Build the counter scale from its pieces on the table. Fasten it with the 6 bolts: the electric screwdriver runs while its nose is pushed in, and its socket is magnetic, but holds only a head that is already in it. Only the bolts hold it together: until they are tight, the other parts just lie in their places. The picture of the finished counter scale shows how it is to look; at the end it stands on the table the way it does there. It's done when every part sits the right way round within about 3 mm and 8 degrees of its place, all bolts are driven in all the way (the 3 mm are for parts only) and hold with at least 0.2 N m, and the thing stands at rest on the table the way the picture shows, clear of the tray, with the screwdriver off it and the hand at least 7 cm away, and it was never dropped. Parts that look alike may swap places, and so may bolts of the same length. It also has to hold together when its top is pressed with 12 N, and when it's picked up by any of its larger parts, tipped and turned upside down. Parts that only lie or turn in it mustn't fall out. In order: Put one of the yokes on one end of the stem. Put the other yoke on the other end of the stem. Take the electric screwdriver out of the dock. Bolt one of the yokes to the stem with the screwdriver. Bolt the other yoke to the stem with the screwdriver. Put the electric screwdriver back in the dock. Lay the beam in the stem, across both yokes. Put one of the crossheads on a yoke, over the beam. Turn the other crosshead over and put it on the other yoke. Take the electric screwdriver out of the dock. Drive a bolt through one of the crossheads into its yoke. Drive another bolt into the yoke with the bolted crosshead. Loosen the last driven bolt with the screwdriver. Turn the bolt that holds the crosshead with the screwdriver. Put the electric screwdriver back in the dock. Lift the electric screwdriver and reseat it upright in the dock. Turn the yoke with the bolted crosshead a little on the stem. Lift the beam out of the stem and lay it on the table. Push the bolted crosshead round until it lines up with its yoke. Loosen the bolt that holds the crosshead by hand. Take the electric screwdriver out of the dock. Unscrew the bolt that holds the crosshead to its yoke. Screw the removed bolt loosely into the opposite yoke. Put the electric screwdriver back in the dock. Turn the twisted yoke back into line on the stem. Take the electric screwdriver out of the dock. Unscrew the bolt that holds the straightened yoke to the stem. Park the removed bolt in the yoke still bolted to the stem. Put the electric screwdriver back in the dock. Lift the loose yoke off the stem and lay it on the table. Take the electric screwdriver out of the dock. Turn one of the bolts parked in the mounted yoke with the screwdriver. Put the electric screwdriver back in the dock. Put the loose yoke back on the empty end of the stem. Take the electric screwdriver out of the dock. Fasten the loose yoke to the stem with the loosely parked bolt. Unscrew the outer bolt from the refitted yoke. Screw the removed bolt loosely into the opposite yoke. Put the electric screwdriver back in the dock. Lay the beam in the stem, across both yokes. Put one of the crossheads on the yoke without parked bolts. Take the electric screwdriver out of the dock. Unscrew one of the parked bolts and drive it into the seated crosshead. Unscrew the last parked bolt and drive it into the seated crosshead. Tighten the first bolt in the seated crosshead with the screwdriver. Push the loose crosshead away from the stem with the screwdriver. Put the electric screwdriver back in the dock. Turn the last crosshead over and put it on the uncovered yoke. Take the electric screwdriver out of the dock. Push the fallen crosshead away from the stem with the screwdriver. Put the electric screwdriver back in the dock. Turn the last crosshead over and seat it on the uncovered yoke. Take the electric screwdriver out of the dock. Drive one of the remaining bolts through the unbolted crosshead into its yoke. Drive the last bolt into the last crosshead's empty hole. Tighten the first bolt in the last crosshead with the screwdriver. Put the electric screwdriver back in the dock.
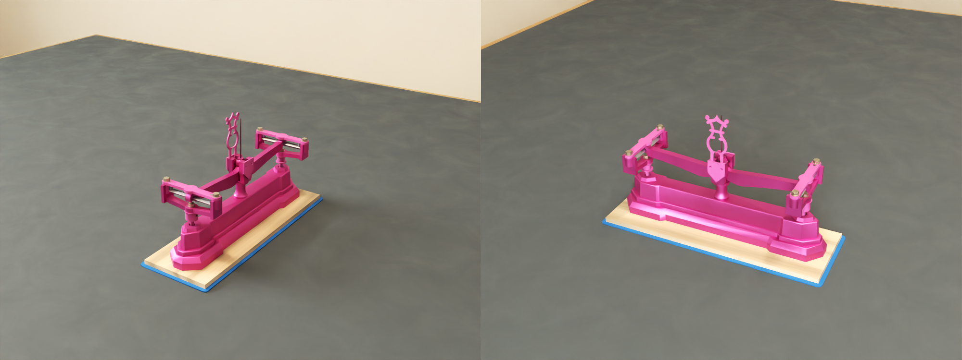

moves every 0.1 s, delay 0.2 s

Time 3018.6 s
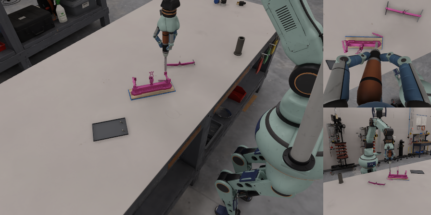C546 R503656490496600501598504479022t500474645i514506643m486507643e571559443

hold
hold
hold
hold
hold
hold
hold
hold
hold
hold
hold
hold
hold
hold
hold
hold
hold
hold
hold
hold
hold
hold
hold
hold
hold
hold
R500498500
hold
R500499500
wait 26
R501498500
hold
R500497499
R500498499
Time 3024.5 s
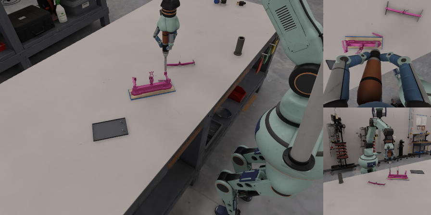C546 R503656491496600501598504479022t500474645i514506643m486507643e571559443

R500499500
hold
hold
hold
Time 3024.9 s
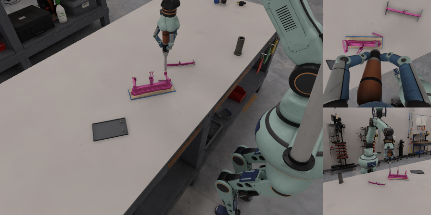C546 R503656490496600502598504480022t500474645i514506643m486507643e571559443

hold
hold
hold
hold
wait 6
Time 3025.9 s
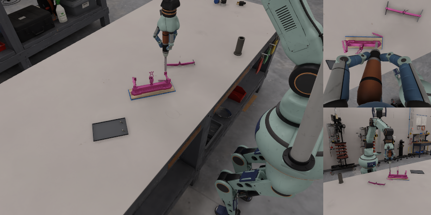C546 R503656490496600501598504479022t500474645i514506643m486507643e571559443

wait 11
R500497499
hold
R500497500
hold
R501500500
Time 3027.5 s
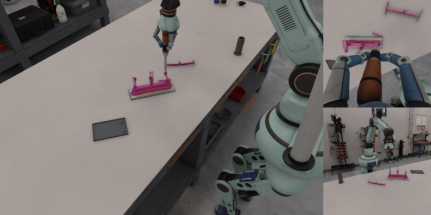C546 R503656490496600502598504479021t500474645i514506643m486507643e571559443

R501502500
R500502500
R500502500
R500499500
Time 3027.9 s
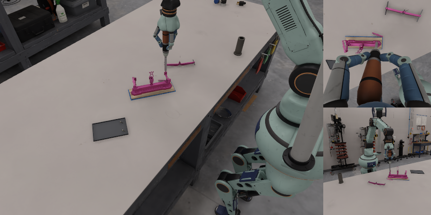C546 R503656490496600501598504479021t500474645i514506643m486507643e571559443

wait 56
R500498500
hold
R500497500
hold
hold
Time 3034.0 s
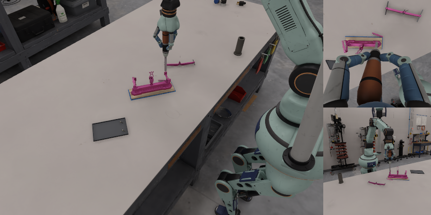C546 R503656490496600501598504479022t500474645i514506643m486507643e571559443

hold
hold
hold
hold
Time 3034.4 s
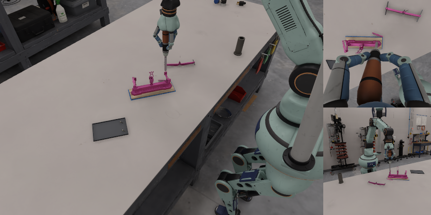C546 R503656490496600501598504479022t500474645i514506643m486507643e571559443

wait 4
R500500499
R500501499
R500502500
hold
R500499500m521481483
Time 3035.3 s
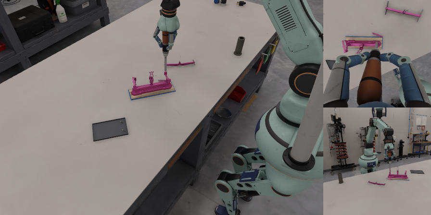C546 R503656490496600502598504479021t500474645i514506643m486507643e571559443

hold
R500499500
hold
hold
hold
hold
hold
hold
Ri478481480
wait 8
Ri478481481
hold
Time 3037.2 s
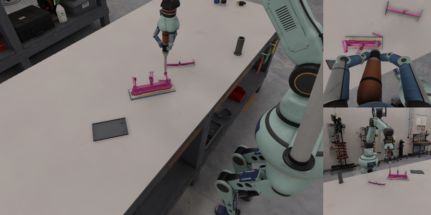C546 R503656490496600501598504479022t500474645i514506643m486507643e570559443

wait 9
Rm521481482
hold
hold
hold
hold
R500501500
R500502500
R501505499
R501506499
R500505500t500529484
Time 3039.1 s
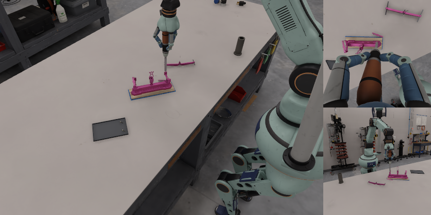C546 R503657490496600502598504479021t500474645i514506643m486507643e570559443

R500504500
R500501500t500530483
R500499500
R500499500
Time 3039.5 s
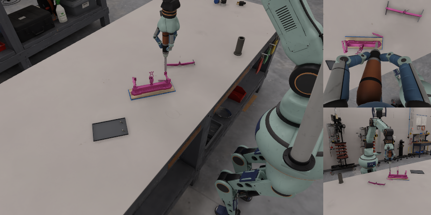C546 R503657490496600502598504480021t500474645i514506643m486507643e570559443

R500499500
hold
R500499500
hold
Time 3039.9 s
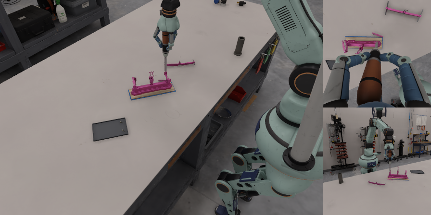C546 R503656490496600501598504479021t500474645i514506643m486507643e570559443

hold
hold
hold
hold
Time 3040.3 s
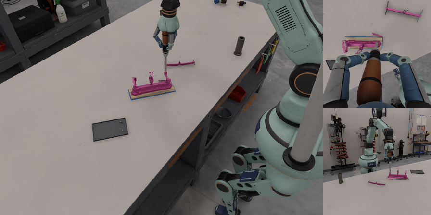C546 R503656490496600501598504479021t500474645i514506643m486507643e570559443

Rm521482482
hold
hold
hold
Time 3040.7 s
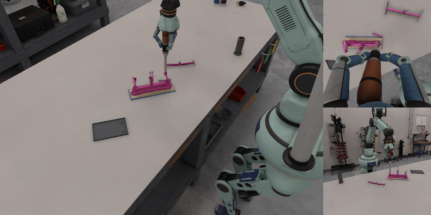C546 R503656490496600501598504479021t500474645i514506643m486507643e570559443

hold
hold
hold
hold
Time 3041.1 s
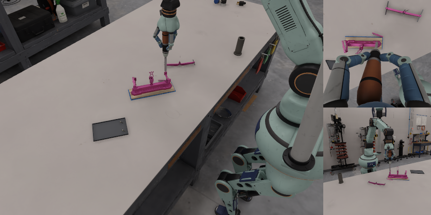C546 R503656490496600501598504479021t500474645i514506643m486507643e570559443

hold
hold
hold
hold
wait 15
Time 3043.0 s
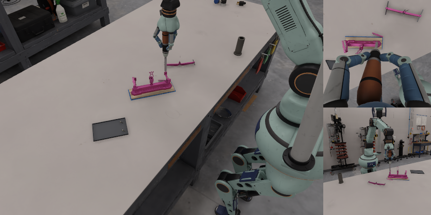C546 R503656490496600501598504479021t500474645i514506643m486507643e570559443

hold
hold
hold
hold
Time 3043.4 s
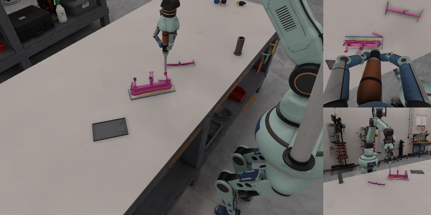C546 R503656490496600501598504479021t500474645i514506643m486507643e570559443

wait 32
Rm521481482
hold
hold
hold
hold
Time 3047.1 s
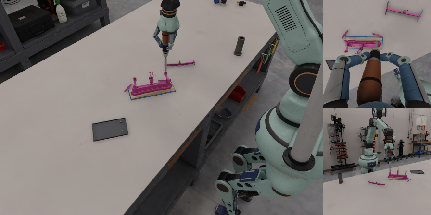C546 R503656490496600501598504479021t500474645i514506643m486507643e570559443

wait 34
Ri479481482
hold
hold
hold
hold
hold
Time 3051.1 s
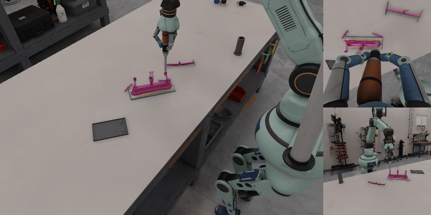C546 R503656490496600501598504479022t500474645i514506643m486507643e570559443

hold
hold
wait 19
R500497500
R500495500
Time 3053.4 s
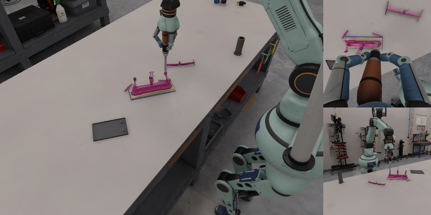C546 R503656490496600501598504479022t500474645i514506643m486507643e570559443

R500492500
R501490500500498500500
R501489500500493500500
R500490500501488500500
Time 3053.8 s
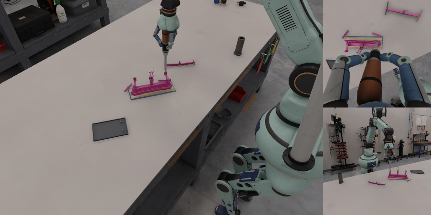C546 R503654490496600501598504480022t500474645i514506643m486507643e571558442

R499493500501481500500
R499496499501474499500
R500498500501470499500
R500500500501468499500
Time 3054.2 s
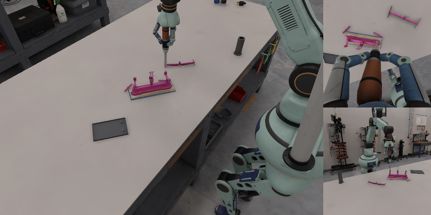C546 R503651490496600502600504498022t500474645i514506643m486507643e572558442

R500500500502466500500
R499500499502466500500
R500500499501466499500
R500500500501466499500
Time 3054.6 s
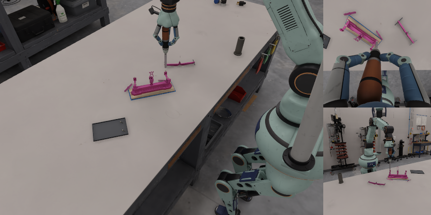C546 R503651490496600502586502551022t500474645i514506643m486507643e572558442

R500500500501466499500
R500499500501466499500
R499500500501466499500
R499500499502466499500
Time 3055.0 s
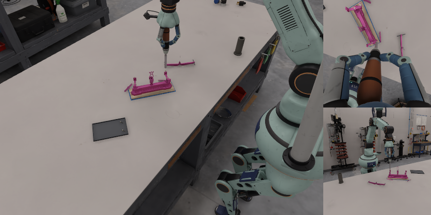C546 R503652490497600502549500587022t500474645i514506643m486507643e571558442

R500500499502466499500
R500500499501466499500
R500500499501466499500
R499500499501466499500
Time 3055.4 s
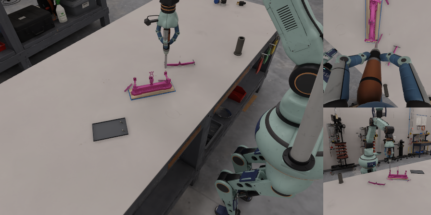C546 R503652490497600503499497600022t500474645i514506643m486507643e571558442

R499500500501467499500
R500500500501466499500
R500500499501466499500
R500500499501466499500
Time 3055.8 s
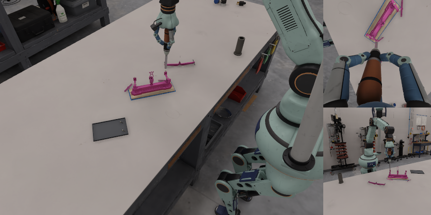C546 R502652490497600503450496586022t500474645i514506643m486507643e571558442

R500500499501466499500
R500500500501466499500
R500500499501467499500
R500500499501466498500
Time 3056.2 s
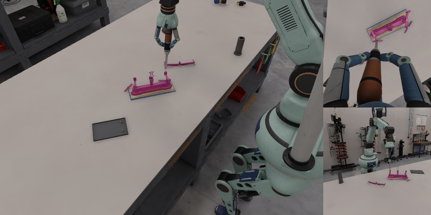C546 R502653490497600503417496555022t500474645i514506643m486507643e571558442

R499500499501466498500
R499500500501467499500
R500500500501466499500
R501500499501466499500
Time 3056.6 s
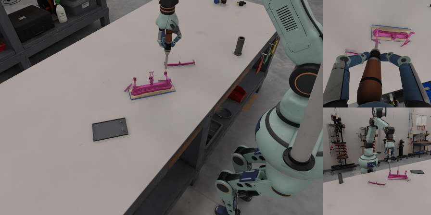C546 R502653489498600503400498500022t500474645i514506643m486507643e570558442

R501500499501466499500
R501500499502466499500
R501500499502467498500
R500500499501467498500
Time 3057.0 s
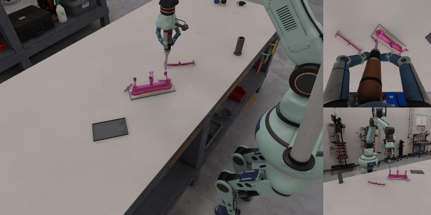C546 R502653489497600503414499450022t500474645i514506643m486507643e571558441

R500500500501466499500
R501500500501466499500
R501499499501466498500
R500500500501466498500
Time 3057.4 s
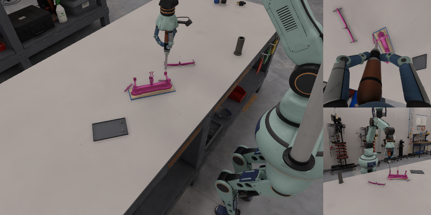C546 R502654489498600503449502414022t500474645i514506643m486507643e571558441

R500500500501466499500
R500500500501467499500
R501500500501466498500
R500500500501468498500
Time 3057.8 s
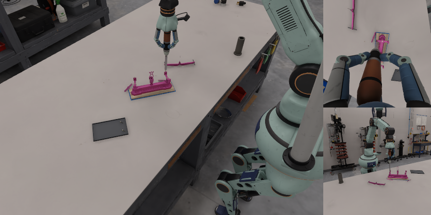C546 R502654489498600504499504400022t500474645i514506643m486507643e570558441

R500500500501471499500
R500500500501477500500
R500500500500484500500
R500500500500490499500
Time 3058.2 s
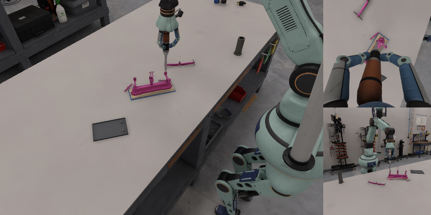C546 R502655489498600504544504410022t500474645i514506643m486507643e570558441

hold
R500499500
hold
Rm522482482
